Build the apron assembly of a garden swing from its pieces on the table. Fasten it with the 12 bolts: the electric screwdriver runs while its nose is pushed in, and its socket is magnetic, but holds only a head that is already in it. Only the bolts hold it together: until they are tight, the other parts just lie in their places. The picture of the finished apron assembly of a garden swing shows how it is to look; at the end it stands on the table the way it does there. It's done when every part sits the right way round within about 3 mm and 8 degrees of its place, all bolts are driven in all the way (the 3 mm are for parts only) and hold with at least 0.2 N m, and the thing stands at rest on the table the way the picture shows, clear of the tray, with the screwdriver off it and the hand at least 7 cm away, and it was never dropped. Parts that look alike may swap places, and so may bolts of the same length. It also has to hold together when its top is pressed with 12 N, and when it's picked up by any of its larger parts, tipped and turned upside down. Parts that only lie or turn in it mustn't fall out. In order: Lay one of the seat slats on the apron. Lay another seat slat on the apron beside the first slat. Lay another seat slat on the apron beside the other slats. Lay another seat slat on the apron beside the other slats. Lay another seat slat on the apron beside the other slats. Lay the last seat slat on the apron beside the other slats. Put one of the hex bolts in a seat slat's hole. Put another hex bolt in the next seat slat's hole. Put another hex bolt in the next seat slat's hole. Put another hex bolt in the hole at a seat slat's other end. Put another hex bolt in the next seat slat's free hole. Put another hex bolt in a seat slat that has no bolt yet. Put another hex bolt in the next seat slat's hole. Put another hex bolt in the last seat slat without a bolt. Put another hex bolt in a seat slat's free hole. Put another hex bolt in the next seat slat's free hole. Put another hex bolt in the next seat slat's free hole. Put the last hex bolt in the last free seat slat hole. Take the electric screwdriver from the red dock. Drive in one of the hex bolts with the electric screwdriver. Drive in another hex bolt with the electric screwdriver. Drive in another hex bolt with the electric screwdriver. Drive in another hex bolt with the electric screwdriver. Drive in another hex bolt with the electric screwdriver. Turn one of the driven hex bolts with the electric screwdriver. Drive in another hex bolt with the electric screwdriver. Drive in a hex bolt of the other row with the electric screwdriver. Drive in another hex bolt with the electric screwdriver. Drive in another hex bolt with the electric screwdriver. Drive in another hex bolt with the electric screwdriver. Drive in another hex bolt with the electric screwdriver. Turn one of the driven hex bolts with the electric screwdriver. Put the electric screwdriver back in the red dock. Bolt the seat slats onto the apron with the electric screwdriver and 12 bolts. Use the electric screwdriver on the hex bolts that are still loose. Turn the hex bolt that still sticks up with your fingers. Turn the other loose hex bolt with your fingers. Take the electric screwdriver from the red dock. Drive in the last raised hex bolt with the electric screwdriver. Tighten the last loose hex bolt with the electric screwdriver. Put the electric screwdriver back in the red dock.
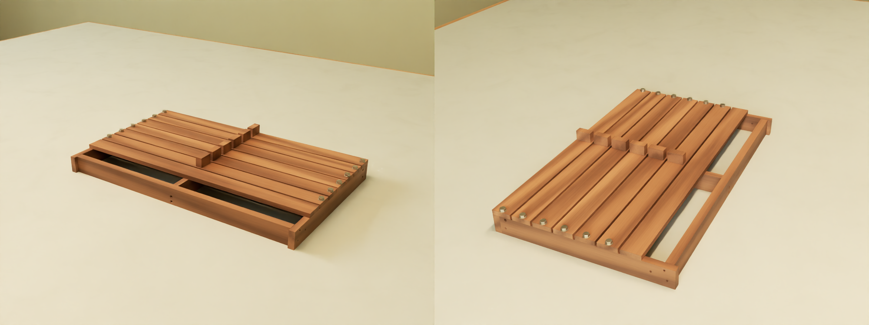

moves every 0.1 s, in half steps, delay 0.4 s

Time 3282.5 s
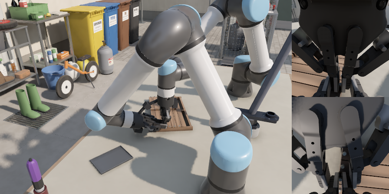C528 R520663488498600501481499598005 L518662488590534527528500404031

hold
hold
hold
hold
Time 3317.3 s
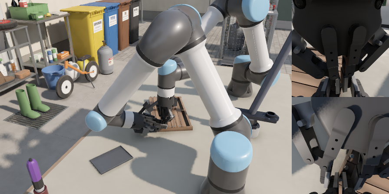C528 R520663488498600499453500588005 L518662488590534527529500404033

hold
hold
hold
hold
hold
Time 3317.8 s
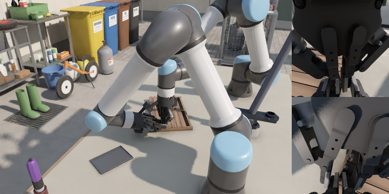C528 R520663488498600499453500588005 L518662488590534527529500404033

hold
hold
hold
hold
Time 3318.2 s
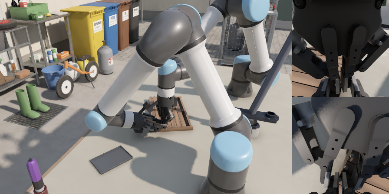C528 R520663488498600499453500588005 L518662488590534527529500404033

hold
hold
hold
hold
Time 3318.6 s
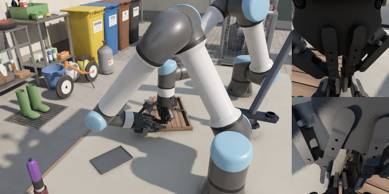C528 R520663488498600500453500588005 L518662488590534527529500404033

hold
hold
hold
hold
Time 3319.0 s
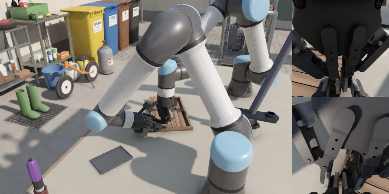C528 R520663488498600499453500588005 L518662488590534527529500404033

hold
hold
hold
hold
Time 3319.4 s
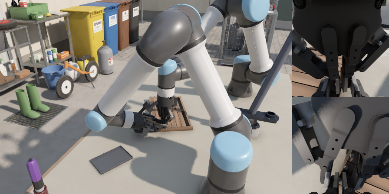C528 R520663488498600499453500588005 L518662488590534527529500404033

hold
hold
hold
hold
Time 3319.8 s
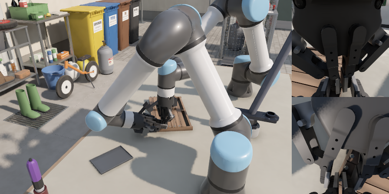C528 R520663488498600499453500588005 L518662488590534527529500404033

hold
hold
hold
hold
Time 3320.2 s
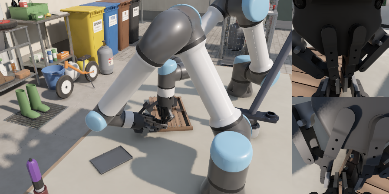C528 R520663488498600499453500588005 L518662488590534527529500404033

hold
hold
hold
hold
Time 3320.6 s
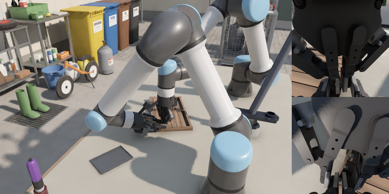C528 R520663488498600499453500588005 L518662488590534527529500404033

hold
hold
hold
hold
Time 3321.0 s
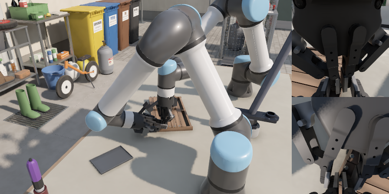C528 R520663488498600500453500588005 L518662488590534527529500404033

hold
hold
hold
hold
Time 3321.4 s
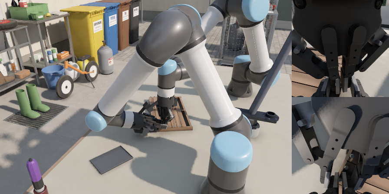C528 R520663488498600499453500588005 L518662488590534527529500404033

hold
hold
hold
hold
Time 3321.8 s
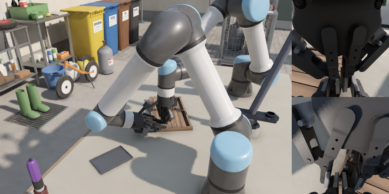C528 R520663488498600500453500588005 L518662488590534527529500404033

hold
hold
hold
hold
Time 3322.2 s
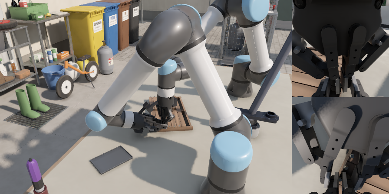C528 R520663488498600499453500588005 L518662488590534527529500404033

hold
hold
hold
hold
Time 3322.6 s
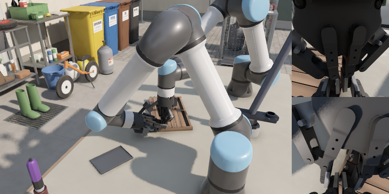C528 R520663488498600499453500588005 L518662488590534527529500404033

hold
hold
hold
hold
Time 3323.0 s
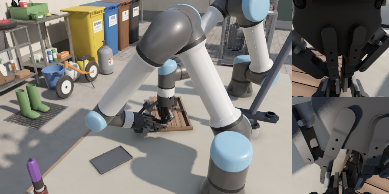C528 R520663488498600499453500588005 L518662488590534527529500404033

hold
hold
hold
hold
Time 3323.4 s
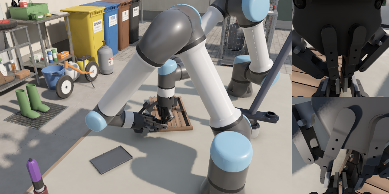C528 R520663488498600499453500588005 L518662488590534527529500404033

hold
hold
hold
hold
